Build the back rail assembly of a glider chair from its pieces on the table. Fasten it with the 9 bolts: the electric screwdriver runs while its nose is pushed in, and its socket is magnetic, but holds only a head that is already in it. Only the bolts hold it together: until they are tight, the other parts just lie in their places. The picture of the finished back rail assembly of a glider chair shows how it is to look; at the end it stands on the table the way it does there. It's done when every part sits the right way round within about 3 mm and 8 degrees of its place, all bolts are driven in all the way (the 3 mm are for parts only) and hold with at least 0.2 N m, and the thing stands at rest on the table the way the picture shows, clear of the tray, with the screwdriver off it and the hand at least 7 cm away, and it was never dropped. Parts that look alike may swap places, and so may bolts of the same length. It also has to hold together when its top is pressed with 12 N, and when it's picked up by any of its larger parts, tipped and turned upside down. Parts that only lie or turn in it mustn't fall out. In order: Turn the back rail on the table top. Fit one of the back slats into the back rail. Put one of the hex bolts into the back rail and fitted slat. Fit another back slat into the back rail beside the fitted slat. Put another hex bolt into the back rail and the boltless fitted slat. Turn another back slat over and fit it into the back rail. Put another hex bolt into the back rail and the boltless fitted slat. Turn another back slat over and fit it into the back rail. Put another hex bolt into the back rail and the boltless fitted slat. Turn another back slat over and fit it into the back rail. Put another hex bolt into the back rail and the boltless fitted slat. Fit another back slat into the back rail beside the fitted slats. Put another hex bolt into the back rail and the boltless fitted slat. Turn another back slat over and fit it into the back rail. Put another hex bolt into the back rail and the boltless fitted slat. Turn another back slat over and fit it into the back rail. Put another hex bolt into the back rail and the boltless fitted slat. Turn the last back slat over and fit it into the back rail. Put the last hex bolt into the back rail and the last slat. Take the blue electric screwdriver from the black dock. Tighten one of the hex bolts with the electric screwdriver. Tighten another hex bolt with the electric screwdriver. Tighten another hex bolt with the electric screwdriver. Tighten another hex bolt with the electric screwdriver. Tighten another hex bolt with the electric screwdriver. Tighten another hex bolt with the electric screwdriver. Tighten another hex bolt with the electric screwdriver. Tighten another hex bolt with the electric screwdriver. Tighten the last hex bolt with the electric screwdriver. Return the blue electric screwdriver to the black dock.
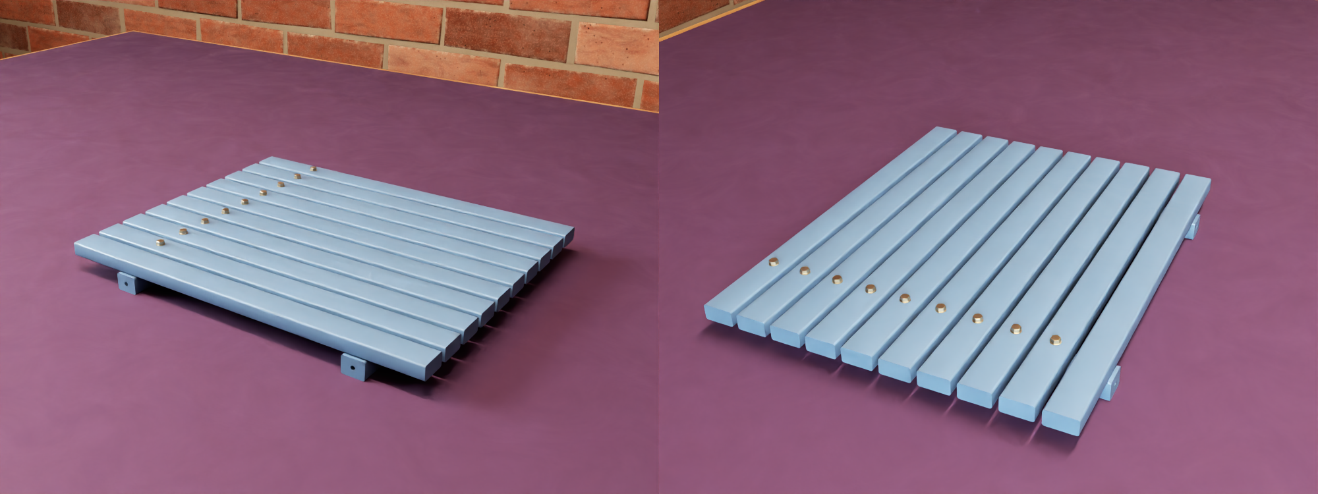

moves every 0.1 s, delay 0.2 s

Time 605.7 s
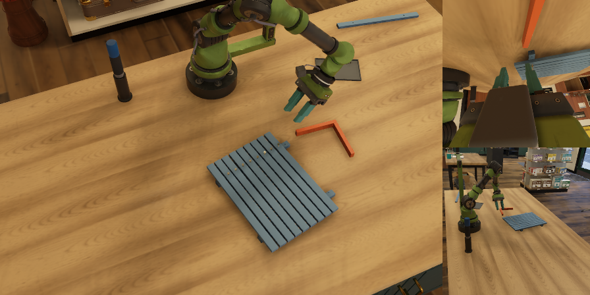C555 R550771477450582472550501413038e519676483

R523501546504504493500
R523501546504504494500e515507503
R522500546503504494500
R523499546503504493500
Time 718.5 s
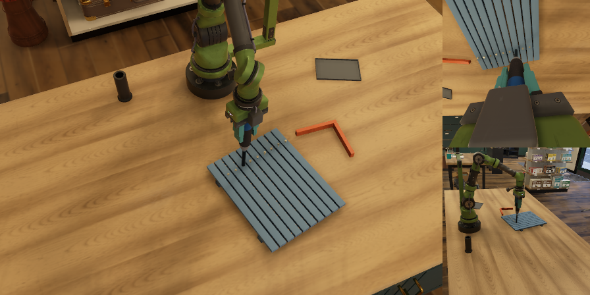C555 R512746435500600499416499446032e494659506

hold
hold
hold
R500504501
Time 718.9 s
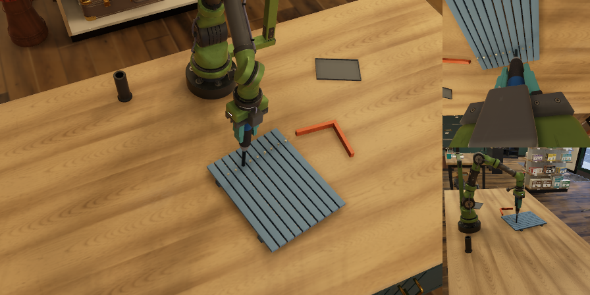C555 R512746435500600499416499446032e494659506

hold
hold
hold
hold
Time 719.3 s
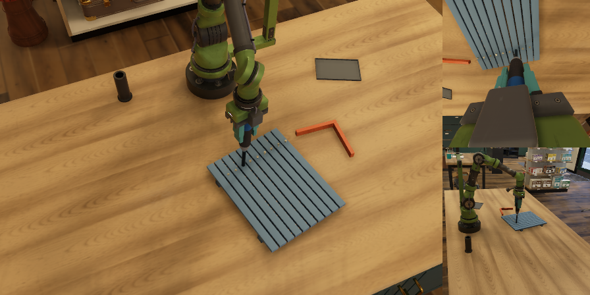C555 R512746435500600499416499446032e494659506

hold
R500504500
hold
hold
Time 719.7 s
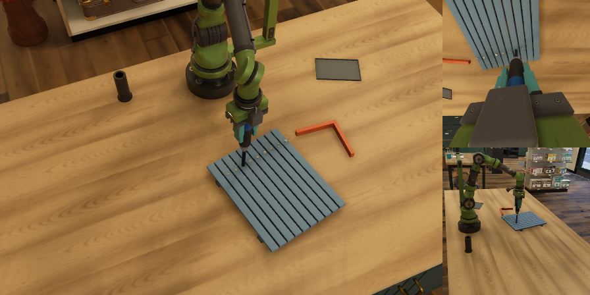C555 R512746435500600499416499446032e494659506

hold
hold
hold
R500504501
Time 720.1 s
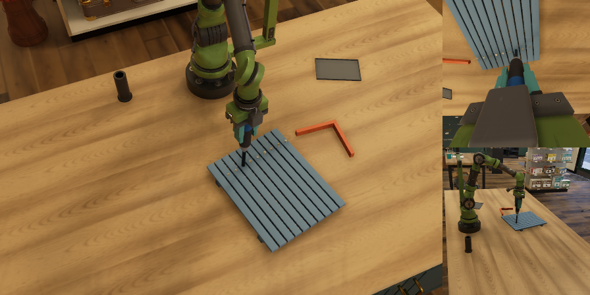C555 R512746435500600499416499446032e494659506

hold
hold
hold
R500504500
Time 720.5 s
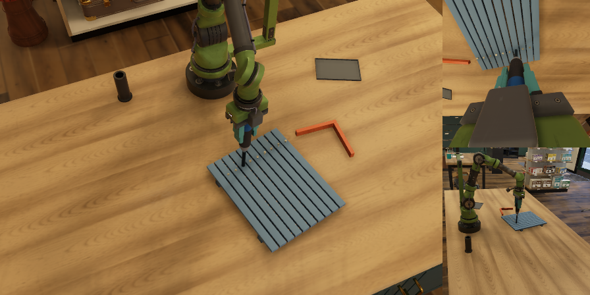C555 R512746435500600499416499446032e494659506

hold
hold
hold
hold
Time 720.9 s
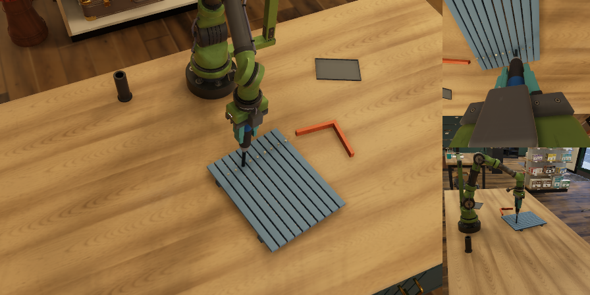C555 R512747435500600499416499446032e494659505

R500504501
hold
hold
hold
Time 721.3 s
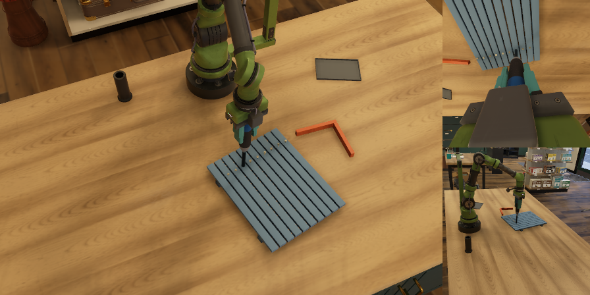C555 R512747435500600499416499446032e494659505

R500504500
hold
hold
hold
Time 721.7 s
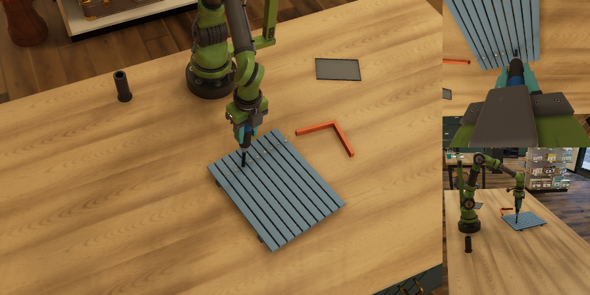C555 R512747435500600499416499446032e495659505

hold
hold
hold
R500504501
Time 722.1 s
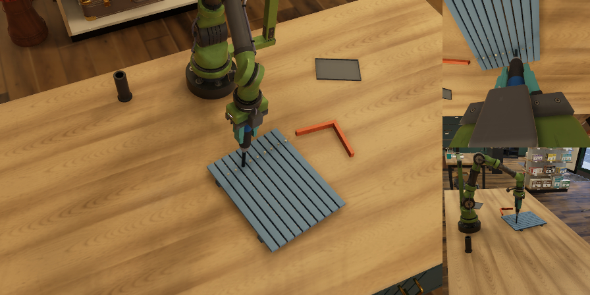C555 R512747435500600499416499446032e495659505

hold
hold
hold
hold
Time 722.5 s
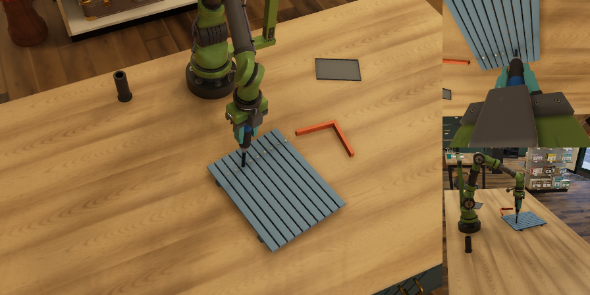C555 R512747435500600499416499446032e494659505

hold
hold
hold
hold
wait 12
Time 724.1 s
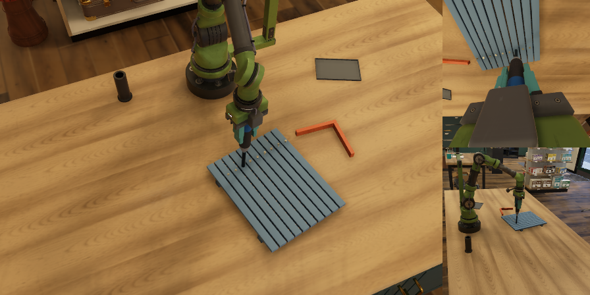C555 R512747435500600499416499446032e494659505

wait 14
R500503500
R500501501
R500497501
R500492501
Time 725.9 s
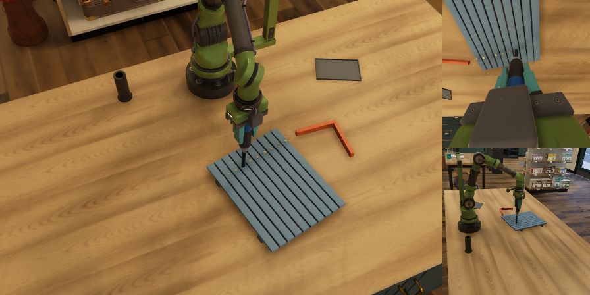C555 R512747435500600499416499446032e494659505

R502488501
R506487502
R510491502
R512494503
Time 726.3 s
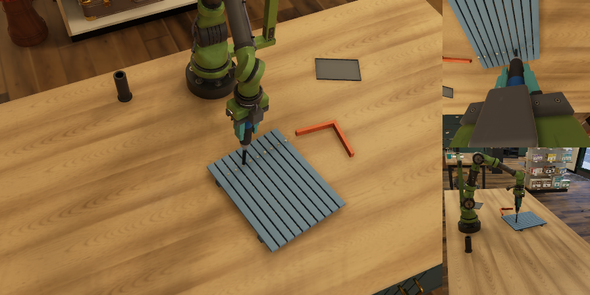C555 R513743436500600499416499446032e494659507

R512496503
R510497503
R506498502
hold
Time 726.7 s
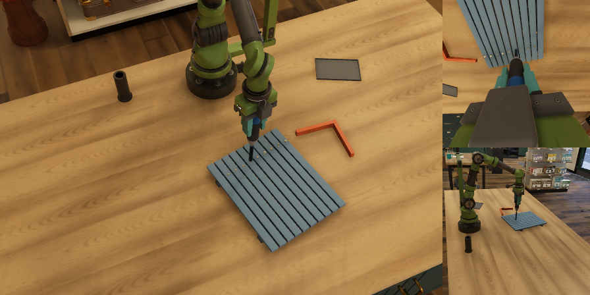C555 R518741437500600499416499446032e495659508

R501499500
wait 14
R500500500
R498502501
R497504503
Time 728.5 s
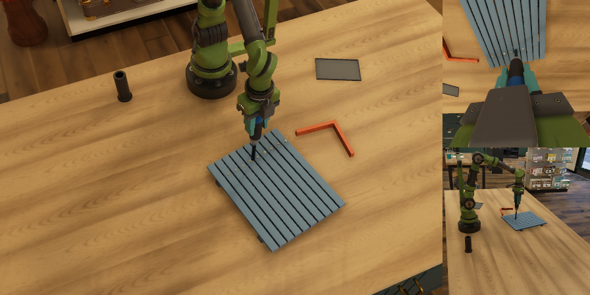C555 R518741437500600499416499446032e495659508

R496504503
R497503502
R498501501
hold
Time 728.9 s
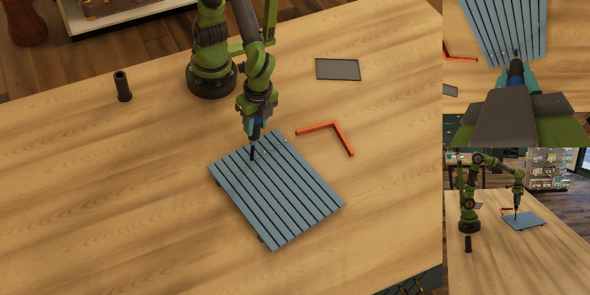C555 R517743438500600499416499446032e494659508

hold
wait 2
R501499501
hold
R500499501
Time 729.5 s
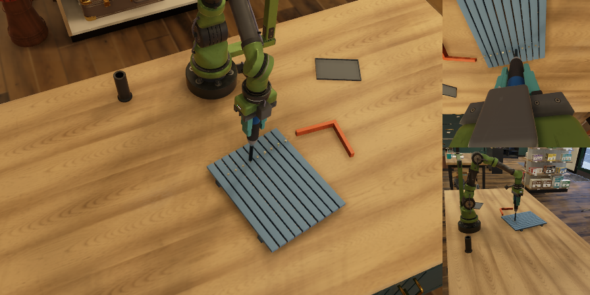C555 R517743438500600499416499446032e494659508

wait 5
R500499499
hold
hold
hold
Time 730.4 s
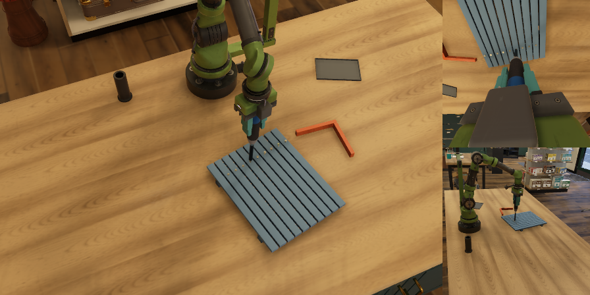C555 R517743438500600499416499446032e494659508

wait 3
R500501500
R500503500
hold
R500501500
R501502500
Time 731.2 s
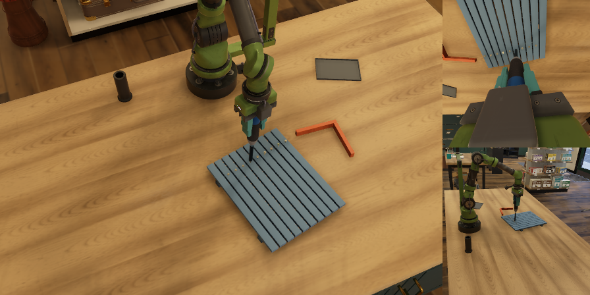C555 R517744438500600499416499446032e494659508

R500503500
hold
R500503500
hold
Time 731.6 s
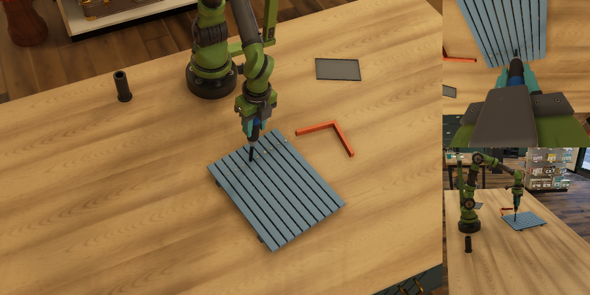C555 R517745438500600499416499446032e494659508

R500503500
hold
R500504500
hold
hold
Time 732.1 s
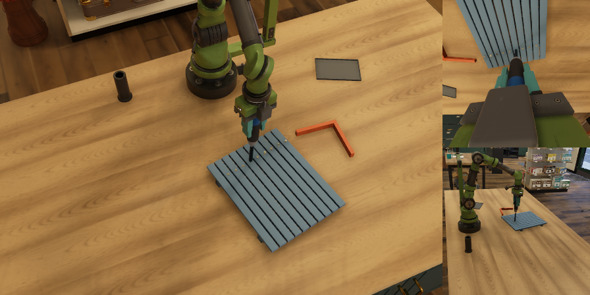C555 R517745438500600499416499446032e495659508

hold
R500503500
hold
R500503500
R500503500
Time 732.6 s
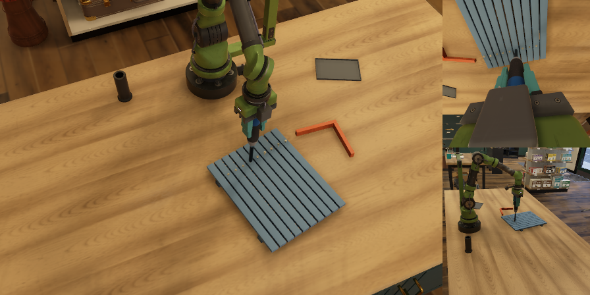C555 R517745438500600499416499446032e495659508

R500504500
hold
hold
hold
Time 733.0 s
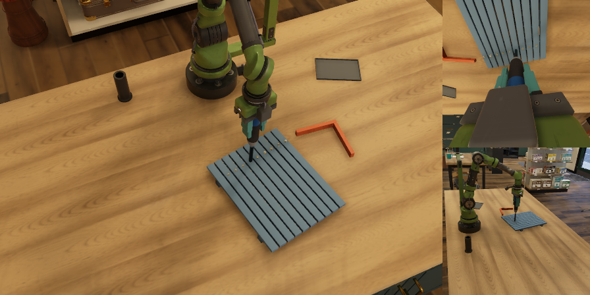C555 R517746438500600499416499446032e495659507

hold
hold
hold
R500504500
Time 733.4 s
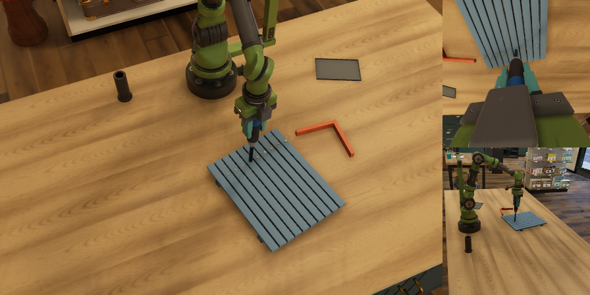C555 R517746438500600499416499446032e495659507

hold
R500503500
hold
hold
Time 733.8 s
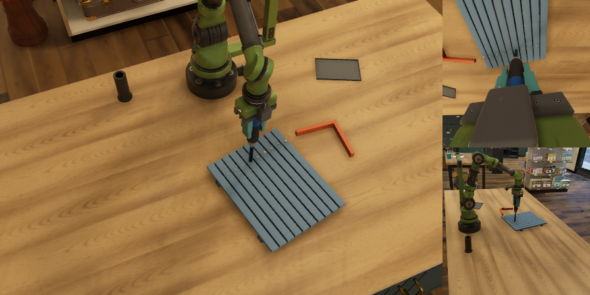C555 R517746438500600499416499446032e495659507

hold
hold
R500503500
hold
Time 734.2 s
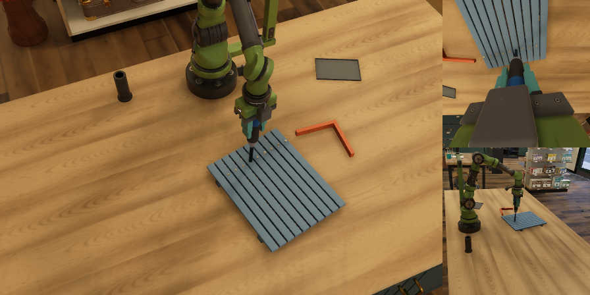C555 R517746438500600499416499446032e495659507

R500504500
hold
hold
hold
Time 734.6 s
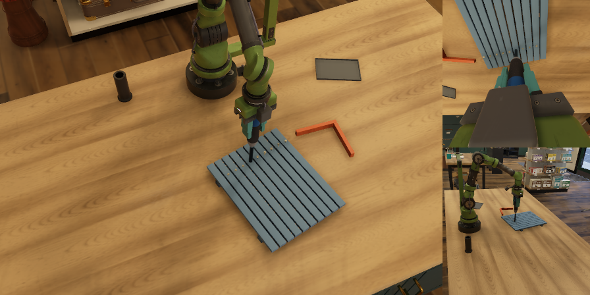C555 R517746438500600499416499446032e495659507

hold
hold
hold
hold
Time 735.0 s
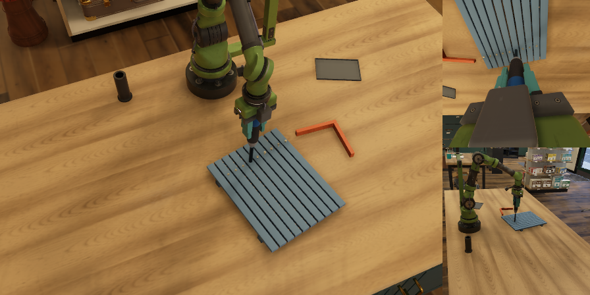C555 R517746438500600499416499446032e495659507

hold
R500503500
hold
hold
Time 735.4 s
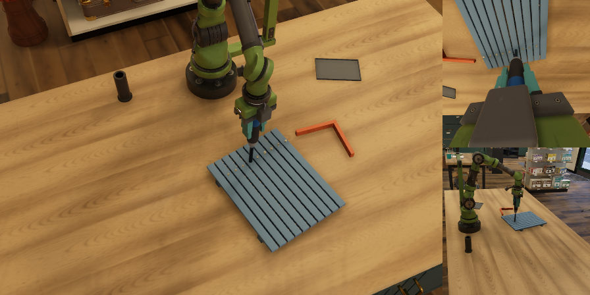C555 R517746438500600499416499446032e495659507

R500504500
hold
R500503500
hold
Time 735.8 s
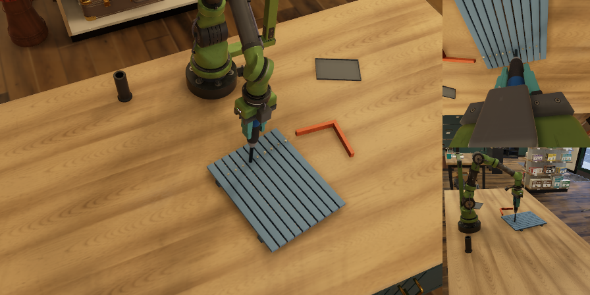C555 R517747438500600499416499446032e495659507

hold
hold
R500504500
hold
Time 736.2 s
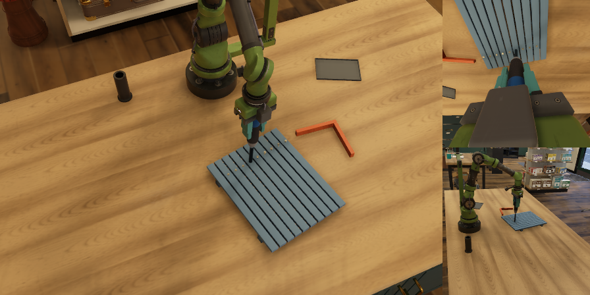C555 R517747438500600499416499446032e495659507

hold
hold
hold
hold
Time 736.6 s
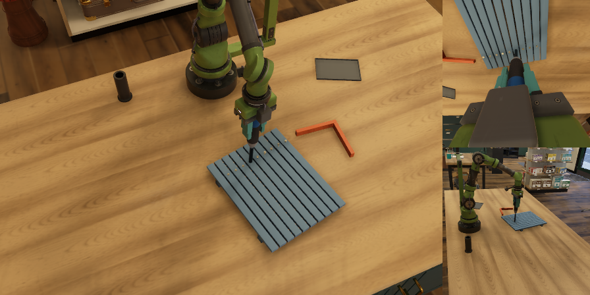C555 R517747438500600499416499446032e495659507

R500504500
hold
hold
hold
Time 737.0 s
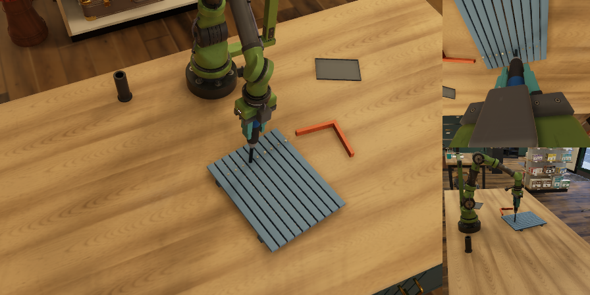C555 R517747438500600499416499446032e495659507

hold
hold
hold
hold
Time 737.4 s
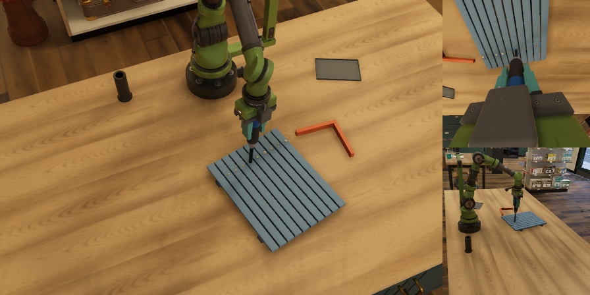C555 R517747438500600499416499445032e495659507

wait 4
R500502500
R500499500
R501495499
R501491499
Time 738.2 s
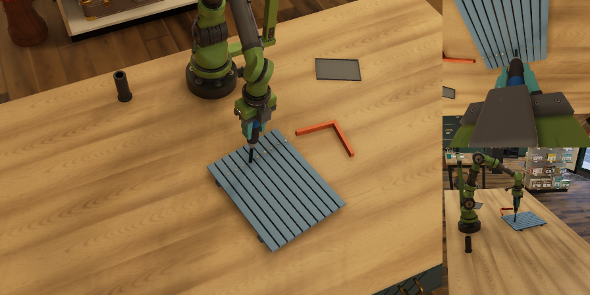C555 R517747438500600499416499446032e495659507

R504487500
R508488502
R511492504
R513494504
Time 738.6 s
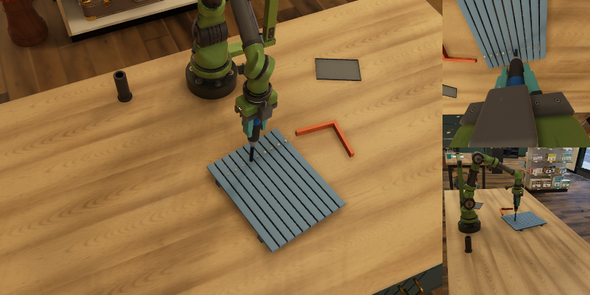C555 R518743438500600499416499446032e495659508

R512495504
R508496503
R505498502
hold
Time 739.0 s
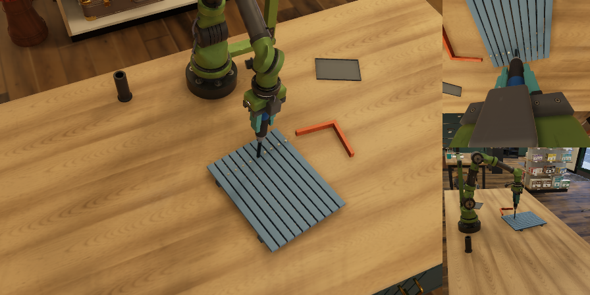C555 R523741440500600499416499446032e495659509

R500499500
hold
hold
hold
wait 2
